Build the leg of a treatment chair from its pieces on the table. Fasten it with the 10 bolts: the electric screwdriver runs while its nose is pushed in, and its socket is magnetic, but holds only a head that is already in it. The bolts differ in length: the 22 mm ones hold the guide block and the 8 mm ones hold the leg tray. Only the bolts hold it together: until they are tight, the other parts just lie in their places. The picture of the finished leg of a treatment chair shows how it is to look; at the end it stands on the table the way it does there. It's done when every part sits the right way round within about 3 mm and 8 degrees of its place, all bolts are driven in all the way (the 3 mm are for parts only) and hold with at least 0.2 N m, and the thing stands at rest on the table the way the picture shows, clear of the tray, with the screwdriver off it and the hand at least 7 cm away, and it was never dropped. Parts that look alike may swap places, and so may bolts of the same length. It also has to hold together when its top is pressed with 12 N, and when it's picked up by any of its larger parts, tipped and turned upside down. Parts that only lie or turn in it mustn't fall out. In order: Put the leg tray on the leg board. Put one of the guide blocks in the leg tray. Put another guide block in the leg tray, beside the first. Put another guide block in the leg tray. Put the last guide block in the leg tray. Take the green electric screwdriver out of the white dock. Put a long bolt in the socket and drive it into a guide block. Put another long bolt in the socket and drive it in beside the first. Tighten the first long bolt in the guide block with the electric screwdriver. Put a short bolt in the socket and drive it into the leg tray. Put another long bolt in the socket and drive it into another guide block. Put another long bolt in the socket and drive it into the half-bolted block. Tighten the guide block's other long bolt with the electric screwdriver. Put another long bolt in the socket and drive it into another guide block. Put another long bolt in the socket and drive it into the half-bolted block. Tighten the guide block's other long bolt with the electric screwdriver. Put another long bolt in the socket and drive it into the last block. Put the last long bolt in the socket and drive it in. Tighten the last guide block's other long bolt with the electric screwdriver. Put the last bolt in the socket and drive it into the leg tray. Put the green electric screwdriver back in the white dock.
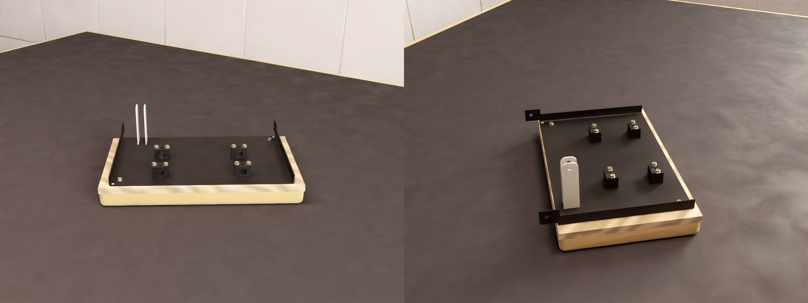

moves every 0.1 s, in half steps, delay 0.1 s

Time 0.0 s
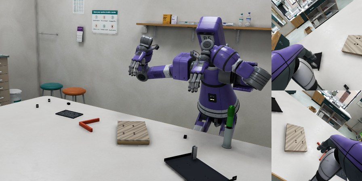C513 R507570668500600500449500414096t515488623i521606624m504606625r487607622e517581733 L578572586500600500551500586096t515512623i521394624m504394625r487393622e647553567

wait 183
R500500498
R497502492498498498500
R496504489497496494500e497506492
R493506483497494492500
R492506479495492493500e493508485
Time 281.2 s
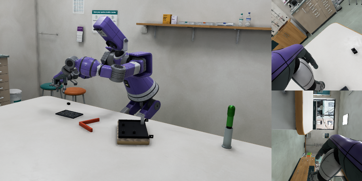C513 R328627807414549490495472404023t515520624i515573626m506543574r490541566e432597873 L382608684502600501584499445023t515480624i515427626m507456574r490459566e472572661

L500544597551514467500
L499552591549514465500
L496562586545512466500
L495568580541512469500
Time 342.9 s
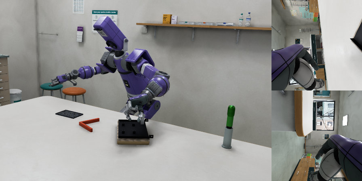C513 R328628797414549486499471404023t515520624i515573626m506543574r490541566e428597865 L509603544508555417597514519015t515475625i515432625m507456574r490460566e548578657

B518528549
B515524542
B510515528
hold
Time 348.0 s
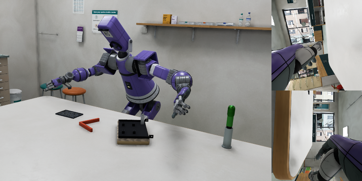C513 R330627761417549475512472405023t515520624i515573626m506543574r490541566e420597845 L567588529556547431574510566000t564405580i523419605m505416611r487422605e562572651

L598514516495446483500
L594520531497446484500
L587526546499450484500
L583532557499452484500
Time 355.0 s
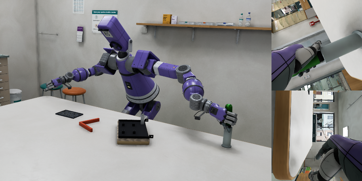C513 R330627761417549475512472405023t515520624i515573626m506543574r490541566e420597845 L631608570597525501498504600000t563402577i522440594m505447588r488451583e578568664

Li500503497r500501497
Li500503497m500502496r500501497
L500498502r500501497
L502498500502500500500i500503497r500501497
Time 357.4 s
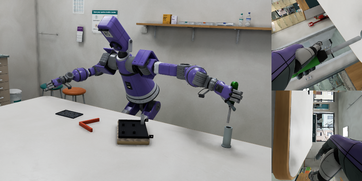C513 R330627761417549475512472405023t515520624i515573626m506543574r490541566e420597845 L632579567596526502498497600000t564404579i522451588m505456582r489458578e578564664

Li500502496m500501495
Lr499500496
hold
Li500502496m500501495r500500496
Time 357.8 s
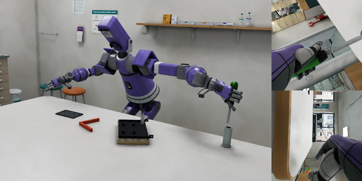C513 R330627761417549475512472405023t515520624i515573626m506543574r490541566e420597845 L632579567596526502498497600000t564404579i522452587m505457581r488459578e578564664

hold
L500498500500500502500r500500496
Li500502496r500500495
hold
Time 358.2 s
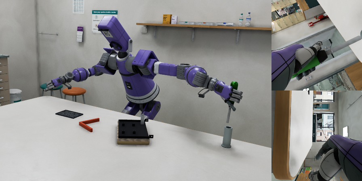C513 R330627761417549475512472405023t515520624i515573626m506543574r490541566e420597845 L632579567596527502498496600000t564404579i522453586m505458581r489460577e578564664

Lm500500495
Li500502496r499500495
Lm500500495
hold
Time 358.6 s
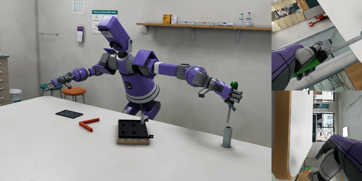C513 R330627761417549475512472405023t515520624i515573626m506543574r490541566e420597845 L632579567596527502498496600000t564404579i522454586m505459580r489462576e577564664

Lm500500495r500500495
hold
Lm500500495
Li500502496
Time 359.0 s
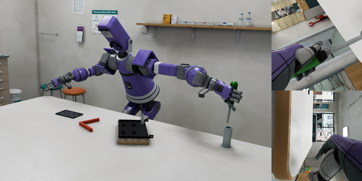C513 R330627761417549475512472405023t515520624i515573626m506543574r490541566e420597845 L632579567596527502498496600000t564404579i522455586m505460580r489462575e577564664

Lm500500495
Lr499499495
Li500501496m500500495
Lr500499495
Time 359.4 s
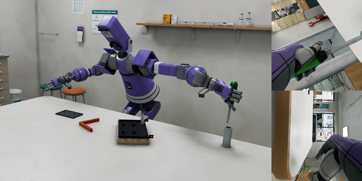C513 R330627761417549475512472405023t515520624i515573626m506543574r490541566e420597845 L632579567596527502498496600000t564404579i521456585m506461579r489463575e577564664

Lm500500494
Lr500499495
Li500501496
Lr499499495
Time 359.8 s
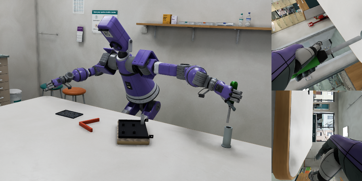C513 R330627761417549475512472405023t515520624i515573626m506543574r490541566e420597845 L632579567596527502498496600000t564404579i521456585m506461579r489463574e577564664

hold
Li500501496
Lr500499495
hold
hold
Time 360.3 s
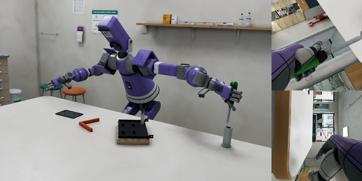C513 R330627761417549475512472405023t515520624i515573626m506543574r490541566e420597845 L632579567596527502498496600000t564404579i521457585m506461578r489464574e577564664

Li500501495r499499495
hold
hold
Lm500500494r500499495
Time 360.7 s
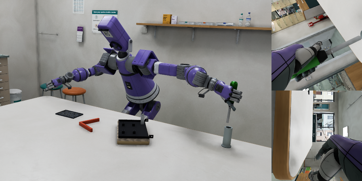C513 R330627761417549475512472405023t515520624i515573626m506543574r490541566e420597845 L632579567596527502498496600000t564404579i521457584m506462578r489464574e577564664

hold
Li500501496
Lr499499495
Li500501495
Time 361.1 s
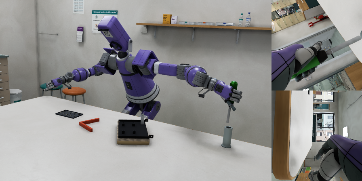C513 R330627761417549475512472405023t515520624i515573626m506543574r490541566e420597845 L632579567596527502498496600000t564404579i521457584m506462578r489465573e577564664

hold
Lr500499494
Li500501495
Lm499499494
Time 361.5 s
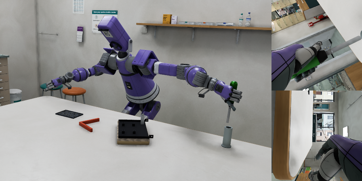C513 R330627761417549475512472405023t515520624i515573626m506543574r490541566e420597845 L632579567596527502498496600000t564404579i521458584m506463577r489465573e577564664

hold
Li500501495m500499494
hold
hold
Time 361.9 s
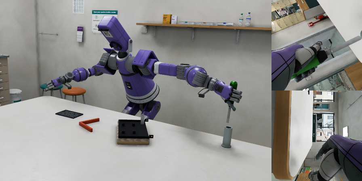C513 R330627761417549475512472405023t515520624i515573626m506543574r490541566e420597845 L632579567596527502498496600000t564404579i521458584m505463577r490466572e577564664

Lm500499494
hold
hold
hold
Li500501495
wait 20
L500494500
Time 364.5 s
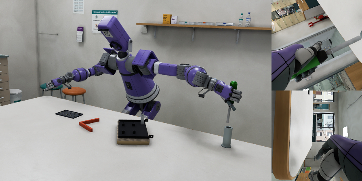C513 R330627761417549475512472405023t515520624i515573626m506543574r490541566e420597845 L632579567596527502498496600000t564404579i521459583m506463577r490466572e577564664

L500482500
L498464500
L498438498
L498424498
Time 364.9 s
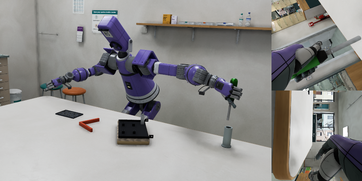C513 R330627761417549475512472405023t515520624i515573626m506543574r490541566e420597845 L632572566596527502499496600000t564404579i521459583m506463577r490466572e576565663

L500438500
L500460502r499499494
L500482502
L500494500
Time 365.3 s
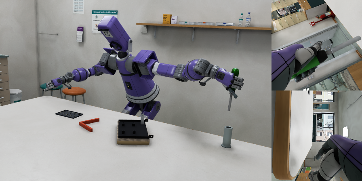C513 R330627761417549475512472405023t515520624i515573626m506543574r490541566e420597845 L632563567596527502498496600000t564404579i521459583m506464577r489466572e574566660

Li500501495m499499494
hold
hold
Lm500499494
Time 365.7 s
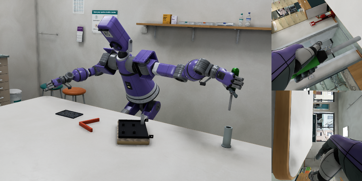C513 R330627761417549475512472405023t515520624i515573626m506543574r490541566e420597845 L632563566596527502498496600000t564404579i521459583m505464576r489467571e574566660

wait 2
B499499502
B496497512
B492493528
B487488546
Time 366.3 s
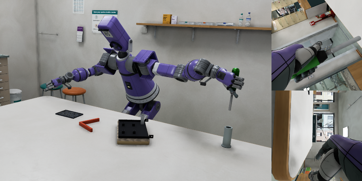C513 R330627759417549473514472405023t515520624i515573626m506543574r490541566e417597844 L636564570596526504496496600000t564404579i521459583m505464576r489467571e577566664

B483483560
B480481567
B480480571
B481482566
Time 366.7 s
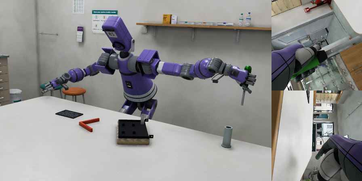C513 R332627740423549460530472409023t515520624i515573626m506543574r490541566e403597839 L666563607594527521479497598000t564404579i521459583m505464576r489467571e593566691

B484484557
B488488543
B493493525
hold
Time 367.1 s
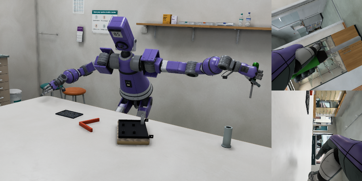C513 R336627725430549449543471414023t515520624i515573626m506543574r490541566e393597833 L687563643590527534465497594000t564404579i521459583m505464576r489467571e601566712

hold
hold
hold
hold
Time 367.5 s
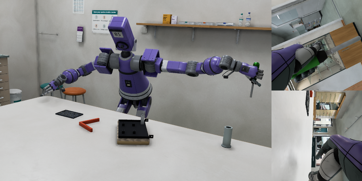C513 R336627724430549448543472415023t515520624i515573626m506543574r490541566e393597833 L687564643590527535465496593000t564404579i521459583m505464576r489467571e601566712

hold
hold
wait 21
Rt500499500i500502500
Rt500491501i500511501
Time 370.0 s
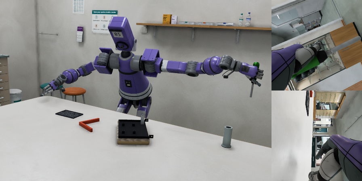C513 R336627724430549448544472415023t515520624i515574626m506543574r490541566e393597833 L687563644590527535464496593000t564404579i521459583m505464576r489467571e601566712

Rt500480502i500521501
Rt500473499i500527498
Rt500477497i500520497
hold
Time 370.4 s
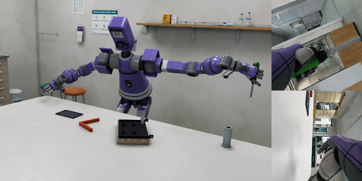C513 R336627724430549448544472415064t515493624i515602625m506543574r490541566e393597833 L687563644590527535464496593000t564404579i521459583m505464576r489467571e601566712

hold
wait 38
Rt500502501
R497496492502498500500t500511502i500495502
R493490481508494497500t500516501i500489502
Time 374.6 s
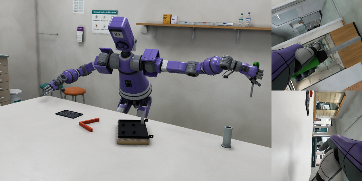C513 R336627724430550448544472415070t515489623i515605624m506543574r490541566e392596833 L687563644590527535465496593000t564404579i521459583m505464576r489467571e601566712

R489476457515486495500t500512500i500489501
R488464431525480492500t500507500i500488496
R496458405529478489500i500490491
R510464391530478487500t500500497i500488484
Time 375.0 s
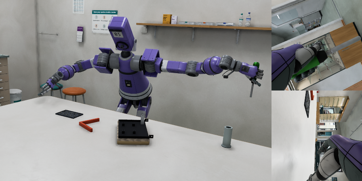C513 R335622713438559448552480417047t515504625i515588623m506543574r490541566e375579822 L687563644590527535464497593000t564404579i521459583m505464576r489467571e601566712

R524472392528482485500t500505493i501489486
R537476394526486487500t501511485i502490492
R549480394524488488500t501510484i502490498
R556488399520490488500t501510489i501489500 Lm500499494
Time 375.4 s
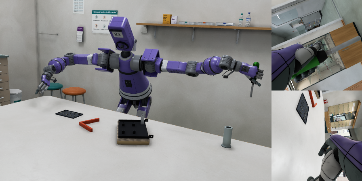C513 R341617691451574454560491421030t516513614i517574608m506543574r490541566e364568799 L687563644590527535464496593000t564404579i521459583m505464576r489467571e601566712

R564492402520492486500t501510496i501490500
R570498409518494489500t501511499i500495500e492464392
R577502416516496489500t501510500i500497500 Li500501495r499498494e500500500
R582506423514496489500i500498500e506470402
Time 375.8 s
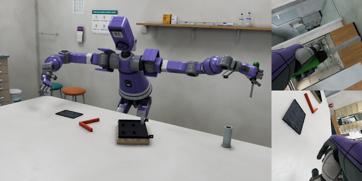C513 R354616672460584462564496423013t517525607i518564608m506543574r490541566e361562777 L687563644590527535465497593000t564404579i521459583m505464576r489467571e601565712

R584510431514496487500t500500499i500498499 Le499508496
R582502433512498488500t500499498i501495498m500501499r500500499e517472412
R576510446512498490500t500503497i501492496m501500497r500500497 Le499508496
R569502452509498492500t501507497i502491496e521482434
